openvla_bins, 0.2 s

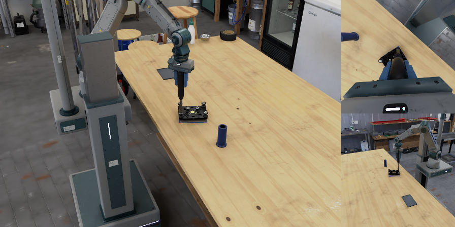R 49 -141 1686, 1 84 54, -90 -23 38, 35. Base. Camera 1006, -1 -84 -54

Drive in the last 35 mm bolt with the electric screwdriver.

128 128 128 128 128 128 57 128 128 128
